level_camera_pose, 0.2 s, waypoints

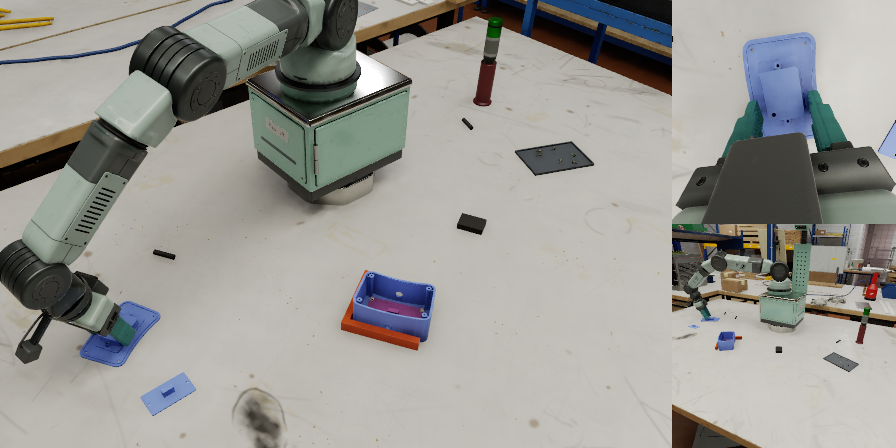R -367 790 663, 14 93 35, 93 0 -37, 54. Camera 816, 0 65 76, 100 0 0
R408698416514593535593500463054

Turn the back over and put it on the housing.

R408699416
